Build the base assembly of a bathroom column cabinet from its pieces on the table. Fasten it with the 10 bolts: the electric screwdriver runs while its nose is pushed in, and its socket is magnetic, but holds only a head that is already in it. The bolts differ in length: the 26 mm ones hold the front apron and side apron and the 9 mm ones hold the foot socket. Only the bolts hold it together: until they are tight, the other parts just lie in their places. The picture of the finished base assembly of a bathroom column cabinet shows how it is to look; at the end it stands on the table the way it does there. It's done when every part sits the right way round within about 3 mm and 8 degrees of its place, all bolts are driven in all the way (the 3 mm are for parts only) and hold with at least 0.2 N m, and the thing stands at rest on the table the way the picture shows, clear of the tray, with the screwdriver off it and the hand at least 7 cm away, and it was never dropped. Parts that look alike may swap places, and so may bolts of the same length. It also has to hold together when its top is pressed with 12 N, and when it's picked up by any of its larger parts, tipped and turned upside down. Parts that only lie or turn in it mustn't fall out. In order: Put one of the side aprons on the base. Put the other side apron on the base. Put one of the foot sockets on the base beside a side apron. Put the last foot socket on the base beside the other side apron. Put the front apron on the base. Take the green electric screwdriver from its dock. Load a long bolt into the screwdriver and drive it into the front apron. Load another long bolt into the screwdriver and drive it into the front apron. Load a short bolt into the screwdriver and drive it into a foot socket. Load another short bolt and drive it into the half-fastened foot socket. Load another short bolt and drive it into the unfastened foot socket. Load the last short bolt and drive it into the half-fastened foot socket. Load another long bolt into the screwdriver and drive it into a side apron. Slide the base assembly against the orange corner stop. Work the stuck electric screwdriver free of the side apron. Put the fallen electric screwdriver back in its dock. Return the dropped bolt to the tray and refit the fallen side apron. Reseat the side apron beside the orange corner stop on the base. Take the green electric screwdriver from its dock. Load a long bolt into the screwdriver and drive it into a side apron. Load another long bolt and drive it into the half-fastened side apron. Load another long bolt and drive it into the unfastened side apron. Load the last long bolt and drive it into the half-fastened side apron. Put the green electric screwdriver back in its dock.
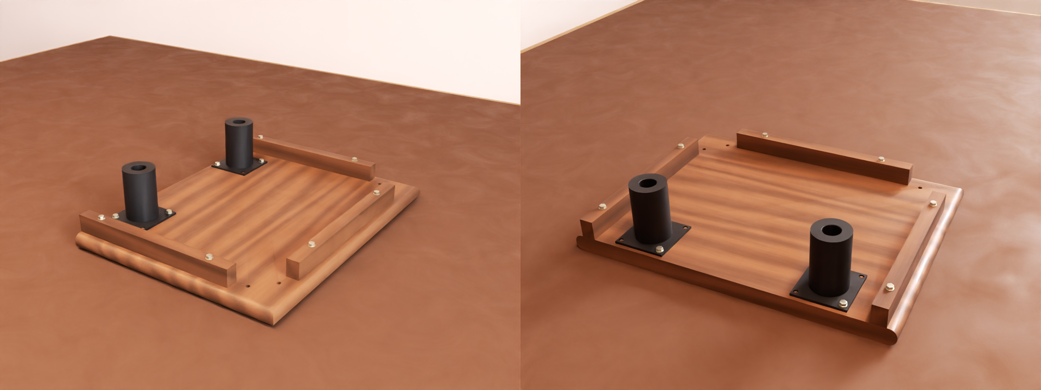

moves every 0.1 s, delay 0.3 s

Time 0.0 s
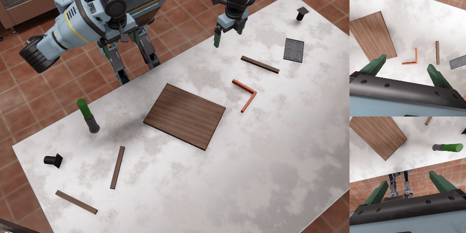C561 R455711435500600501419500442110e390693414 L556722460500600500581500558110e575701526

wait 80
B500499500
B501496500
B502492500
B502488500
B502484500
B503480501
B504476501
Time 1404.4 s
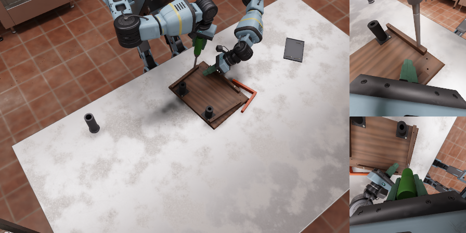C561 R529753477494600502407494536033e461700447 L539794471423563488512533594000e599743551

hold
hold
hold
R499502498499500499514
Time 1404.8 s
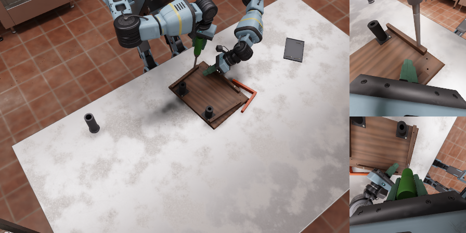C561 R529753477495600501407495536032e461700447 L539794471424563488512533594000e599743551

R499503499499500499510
hold
hold
hold
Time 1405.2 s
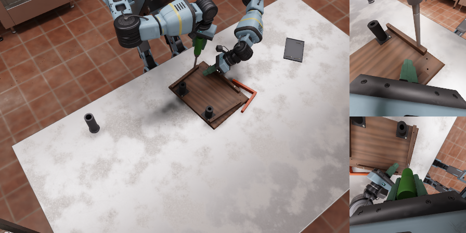C561 R529753477495600501407494536043e461700447 L539794471424563488512533594000e599742551

R501502499
R500505500501500500500
R500507500
R500507500501500500500
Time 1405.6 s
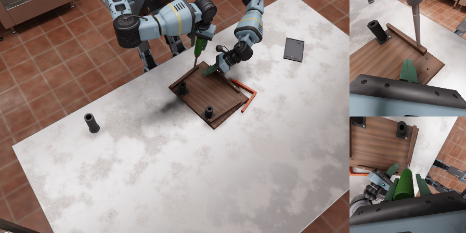C561 R529753477495600501407495536042e461700447 L539794471424563488512533594000e599742551

R500505500
hold
R500501498501500501460
R501501498500500501460
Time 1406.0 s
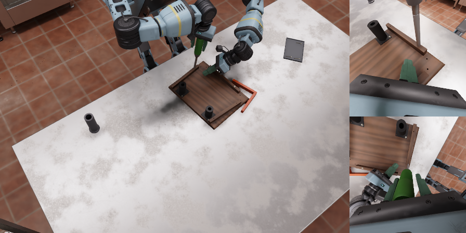C561 R529756478495600502407495536043e460701447 L539794471424563488512533594000e599742551

R501501499500500500460
hold
hold
hold
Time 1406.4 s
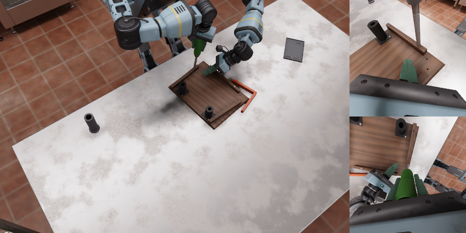C561 R530756478495600502407494536033e461701447 L539794471423563488512533594000e599743551

hold
R499500499
hold
hold
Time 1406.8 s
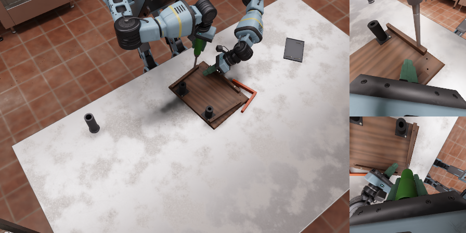C561 R529756478495600503407494536033e461702447 L539794471424563488512533594000e599743551

hold
hold
hold
R499501500498500500500
